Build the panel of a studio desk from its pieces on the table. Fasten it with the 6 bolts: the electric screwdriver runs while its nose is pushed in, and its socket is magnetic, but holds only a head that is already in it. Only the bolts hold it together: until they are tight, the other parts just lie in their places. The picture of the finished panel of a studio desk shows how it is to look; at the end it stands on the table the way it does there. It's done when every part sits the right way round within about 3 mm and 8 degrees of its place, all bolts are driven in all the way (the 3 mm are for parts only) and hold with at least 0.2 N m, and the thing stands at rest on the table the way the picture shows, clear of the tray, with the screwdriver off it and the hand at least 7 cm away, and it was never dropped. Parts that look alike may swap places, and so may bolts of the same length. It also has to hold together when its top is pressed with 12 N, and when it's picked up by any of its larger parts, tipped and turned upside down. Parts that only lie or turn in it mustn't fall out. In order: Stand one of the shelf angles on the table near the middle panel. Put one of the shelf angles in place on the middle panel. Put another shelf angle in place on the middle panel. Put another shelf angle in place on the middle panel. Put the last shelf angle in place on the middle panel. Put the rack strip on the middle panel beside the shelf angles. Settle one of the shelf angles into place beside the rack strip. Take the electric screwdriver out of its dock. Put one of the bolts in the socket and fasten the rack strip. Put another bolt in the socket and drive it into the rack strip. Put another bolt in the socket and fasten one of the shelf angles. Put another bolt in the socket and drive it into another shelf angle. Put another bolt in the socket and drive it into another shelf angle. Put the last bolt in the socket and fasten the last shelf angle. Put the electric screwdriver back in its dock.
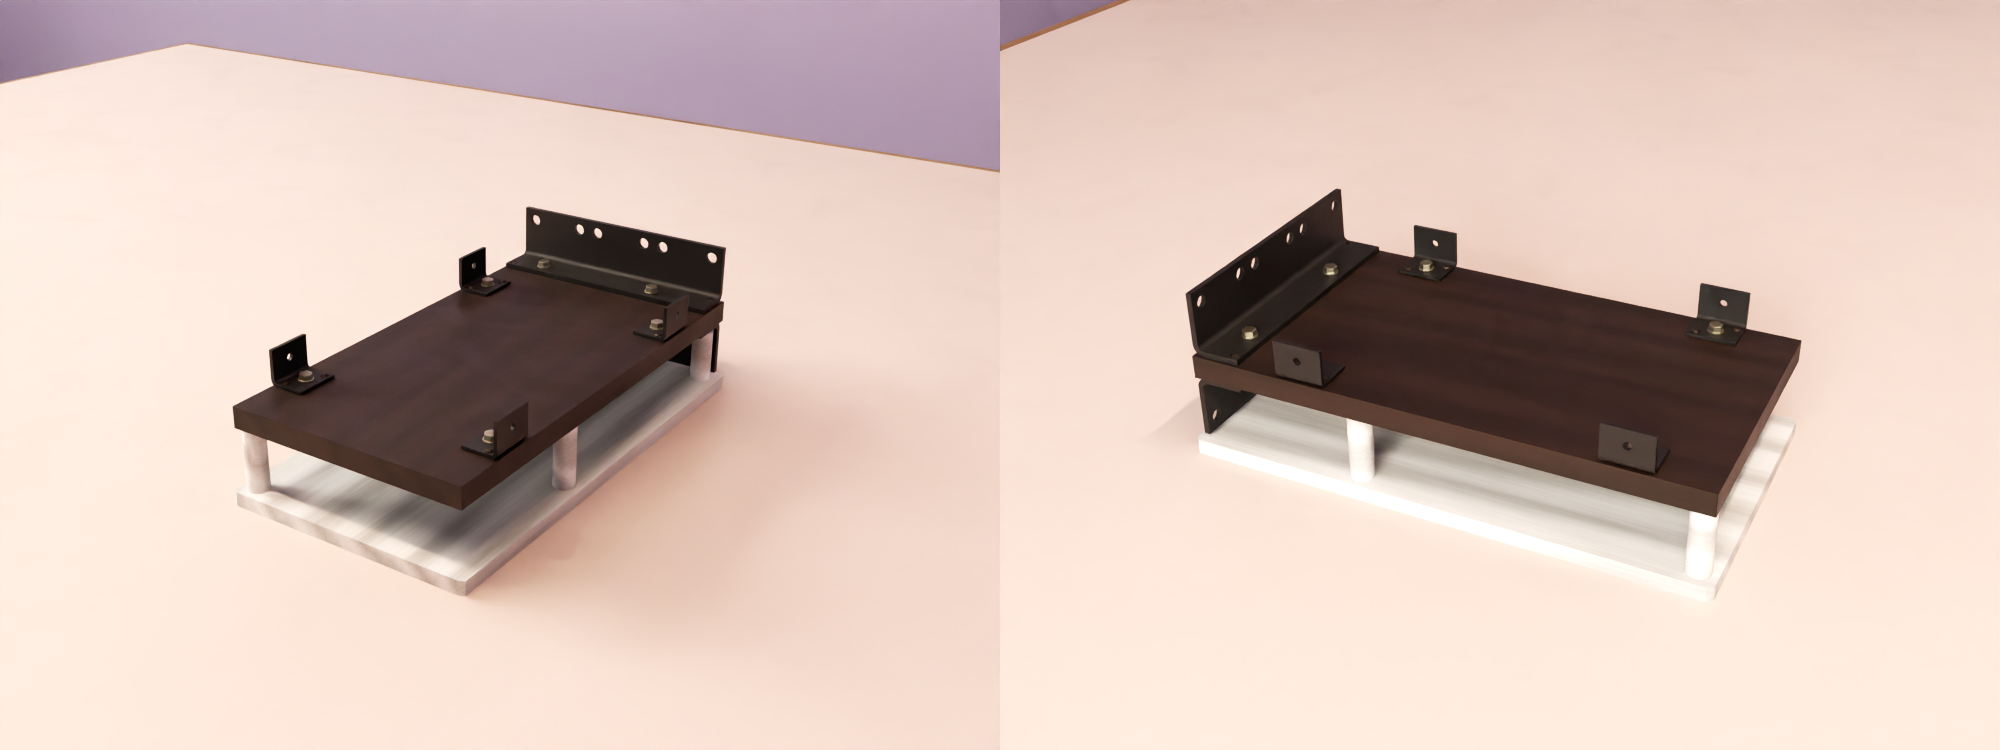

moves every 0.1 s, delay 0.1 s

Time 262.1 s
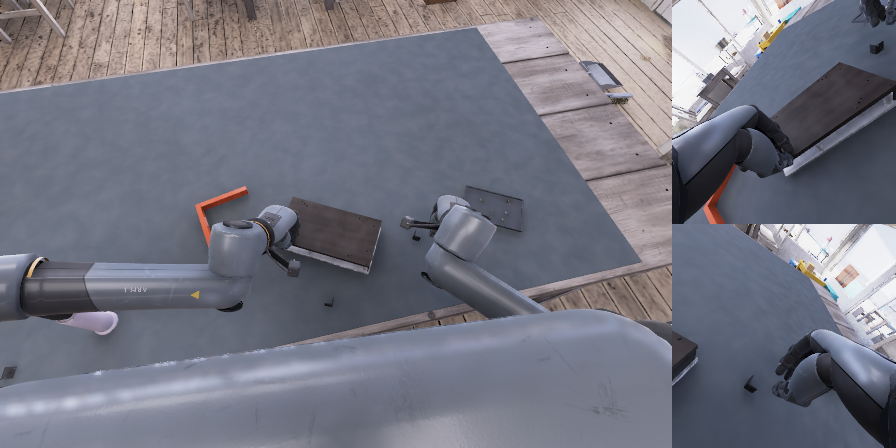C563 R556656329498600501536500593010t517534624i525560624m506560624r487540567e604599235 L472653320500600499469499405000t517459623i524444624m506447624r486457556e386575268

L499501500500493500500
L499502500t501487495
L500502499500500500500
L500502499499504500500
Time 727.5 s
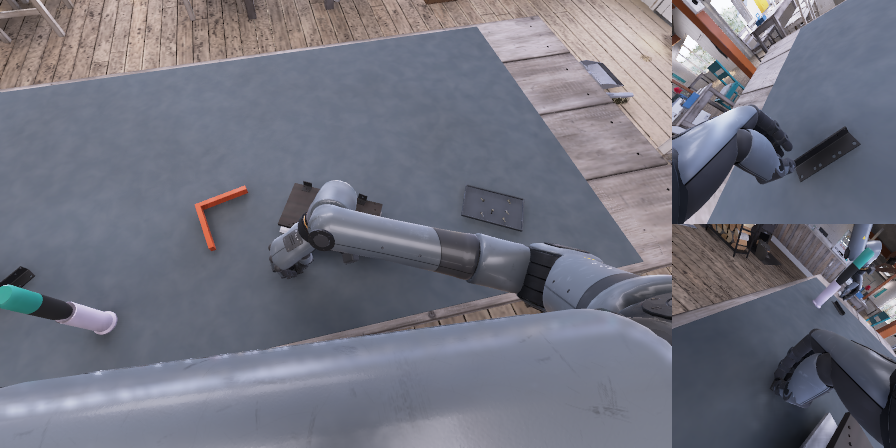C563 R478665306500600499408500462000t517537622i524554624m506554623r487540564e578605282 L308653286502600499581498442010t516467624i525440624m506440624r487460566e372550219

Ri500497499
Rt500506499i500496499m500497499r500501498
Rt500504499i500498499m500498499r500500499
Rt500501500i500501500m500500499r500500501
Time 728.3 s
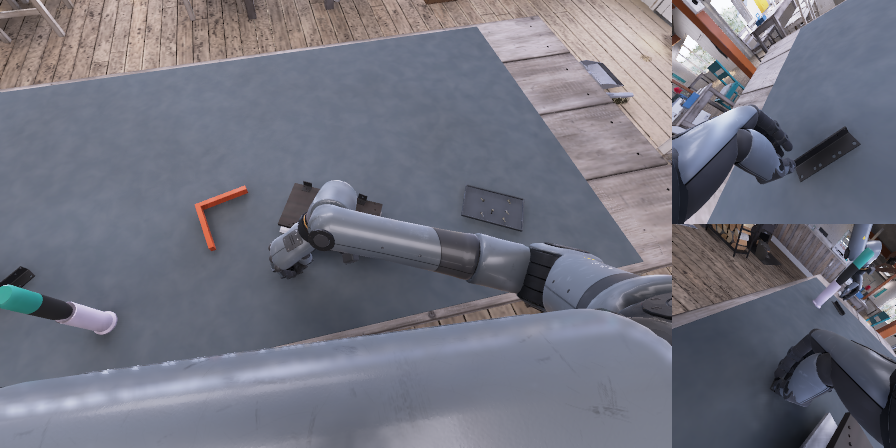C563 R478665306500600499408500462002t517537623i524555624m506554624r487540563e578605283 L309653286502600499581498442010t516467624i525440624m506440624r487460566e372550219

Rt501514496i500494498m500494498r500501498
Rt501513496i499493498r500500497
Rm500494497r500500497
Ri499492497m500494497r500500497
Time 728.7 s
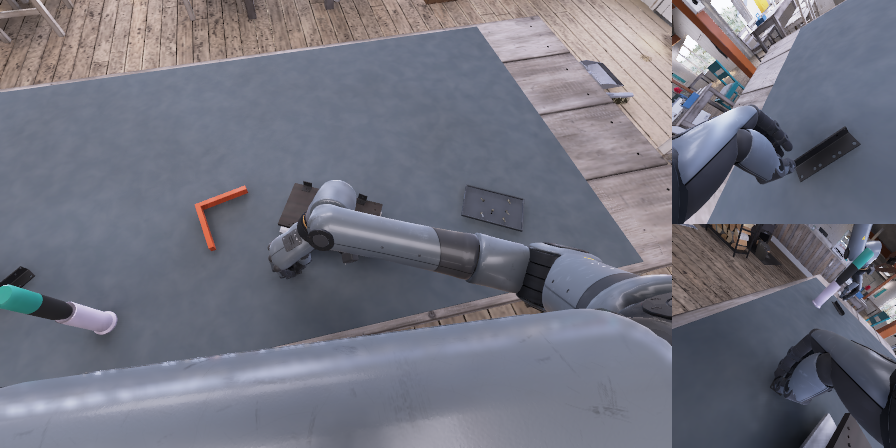C563 R477665306500600499408500462000t517540623i524554624m506553624r487541562e578605283 L309653286502600499581498442010t516467624i525440624m506440624r487460566e372550219

Rt501512496
Rr500501497
hold
Rr500501498
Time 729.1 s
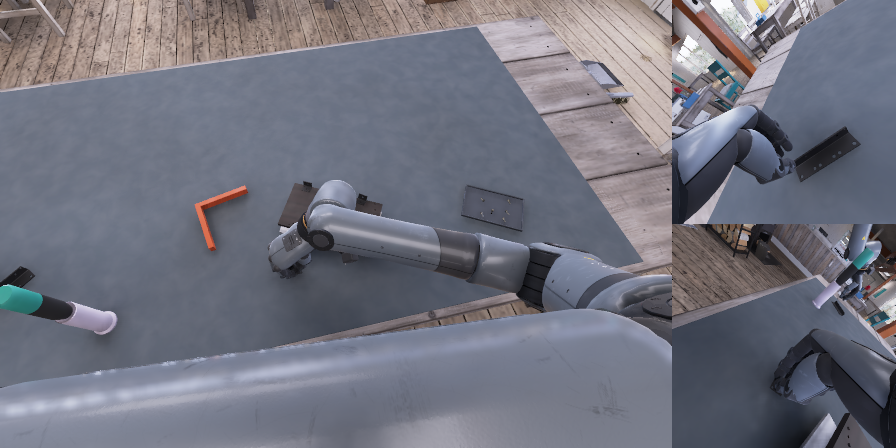C563 R477665306500600499408500462000t517540623i524554624m506553624r487542558e578605283 L308653286502600499581498442010t516467624i525440624m506440624r487460566e372550219

Rr500501498
hold
Rr500501499
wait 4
R500499500
R500490500
R500479502500498500500
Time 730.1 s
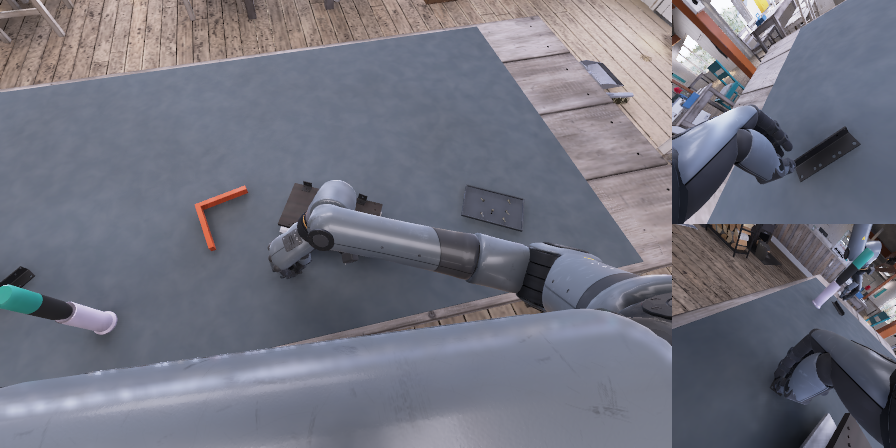C563 R477664306500600499408500462000t517540623i524554624m506553624r486543556e578605283 L309653286502600499581498442010t516467624i525440624m506440624r487460566e372550219

R499474510500488500500
R498475519500478500500
R498478524499473500500
R498481526499471500500
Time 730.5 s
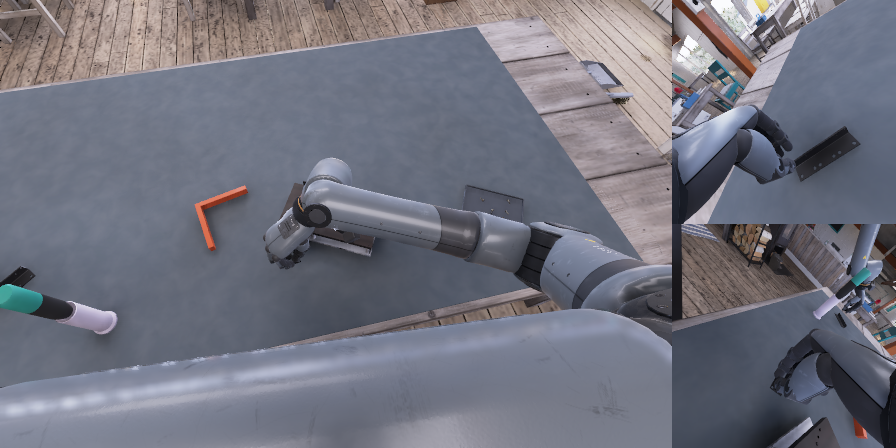C563 R477654312500600499418500442000t517540623i524554624m506553624r486543556e573598295 L308653286502600499581498442010t516467624i525440624m506440624r487460566e372550220

R498482527500470500500
R498482526500469500500t502512495
R498484525499470500500
R498488523499472500500
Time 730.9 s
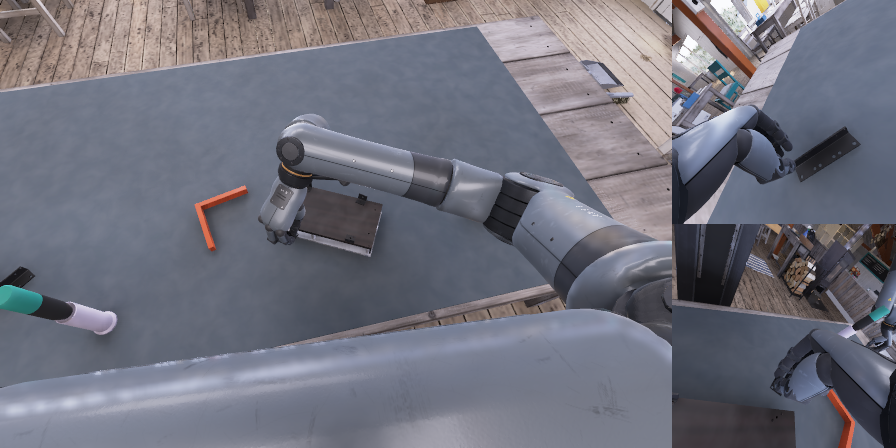C563 R476646324500600499452500412000t517540623i524554624m506553624r486543556e560588307 L308653286502600499581498442010t516467624i525440624m506440624r487460566e372550219

R499500515500481500500
R500512507500492500500
R501511502
hold
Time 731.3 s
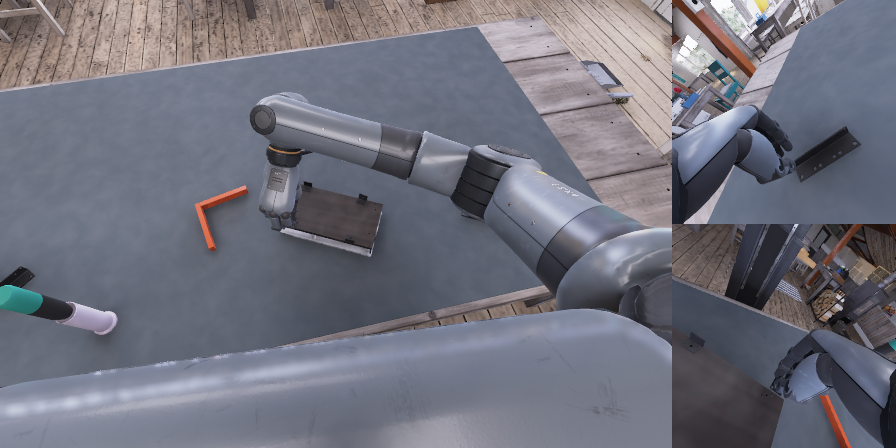C563 R476647329500600498474498403000t517540622i524554624m506553623r486543556e552586309 L309653286502600499581498442010t516467624i525440624m506440624r487460566e373550219

hold
hold
hold
R500500500
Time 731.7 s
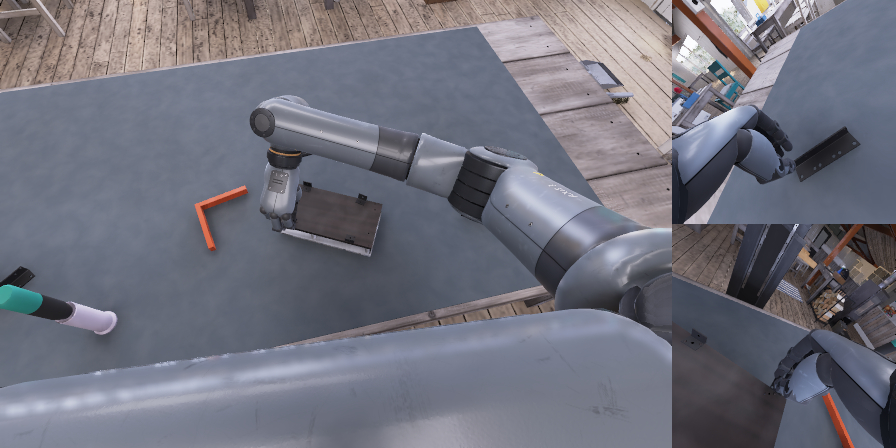C563 R476648329500600499474499404000t517540622i524554624m506553623r486543556e552586309 L309653286502600499581498442010t516467624i525440624m506440624r487460566e372550219

hold
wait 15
Rt501512496m500495498
hold
hold
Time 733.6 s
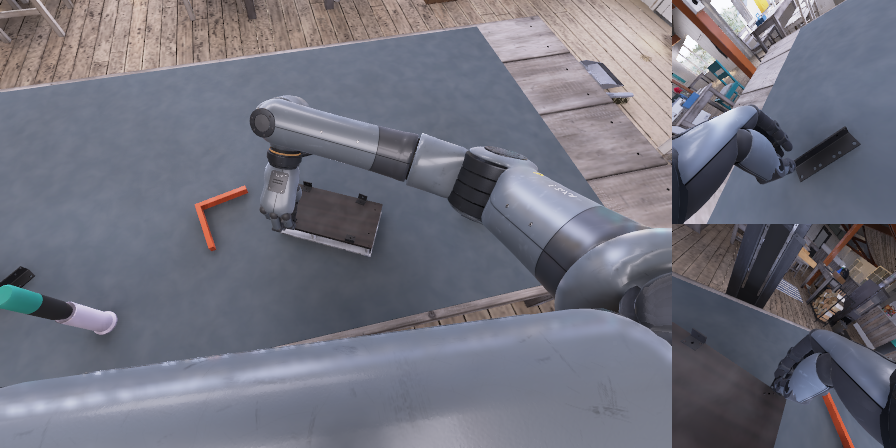C563 R476648329500600499473499404000t517540623i524554624m506553624r486543556e552586309 L309653286502600499581498442010t516467624i525440624m506440624r487460566e372550219

hold
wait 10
R501504501502497499500
R501508502503493498500
R501510502502493499500
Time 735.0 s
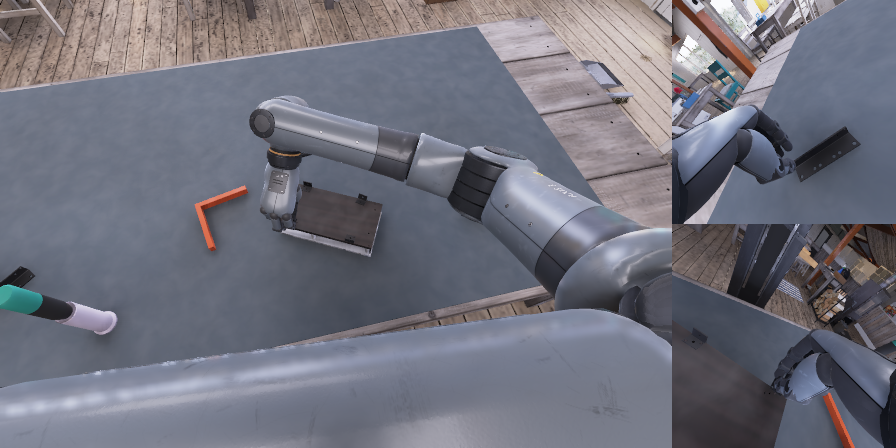C563 R476648330501600500475500403000t517540623i524554624m506553624r486543556e552586309 L308653286502600499581498442010t516467624i525440624m506440624r487460566e372550219

R500509501
R500506500501499500500
Rm500494497
hold
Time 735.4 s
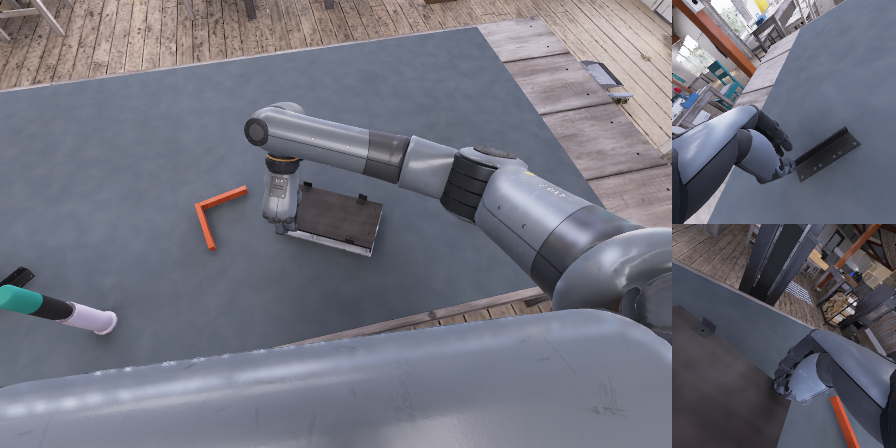C563 R476652330502600502481503402000t517540623i524554624m506553624r486543556e549586309 L309653286502600499581498442010t516467624i525440624m506440624r487460566e372550219

hold
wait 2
R501501500
R500502500
R500503500i499492497
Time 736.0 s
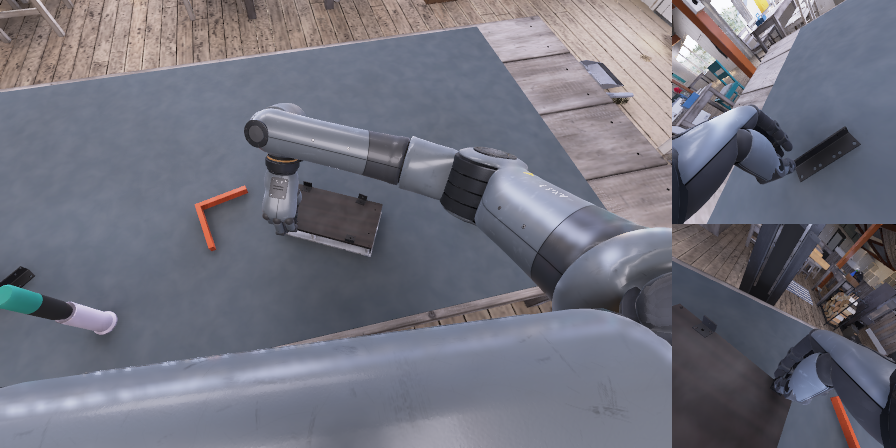C563 R476652330502600502481503402000t517540623i524554624m506553624r486543556e549586309 L309653286502600499581498442010t516467624i525440624m506440624r487460566e372550219

R500503500
R500503500
R500503500
R500500500
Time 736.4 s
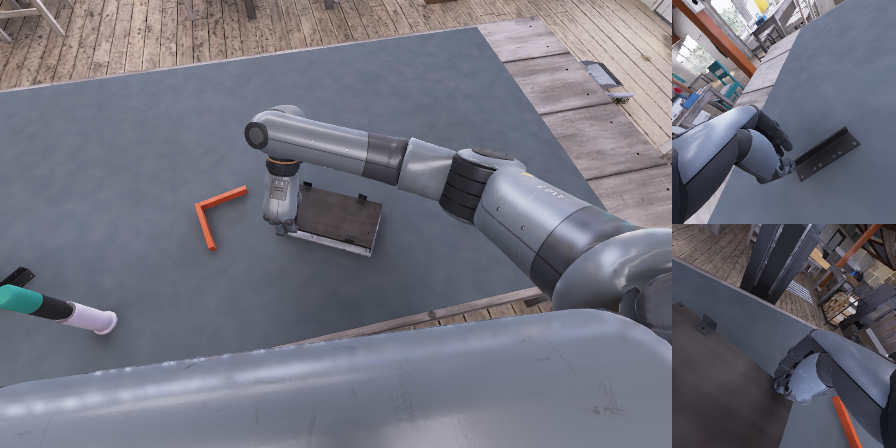C563 R476653330502600503481503402000t517540623i524554624m506553624r486543556e549586309 L308653286502600499581498442010t516467624i525440624m506440624r487460566e372550220

hold
hold
hold
hold
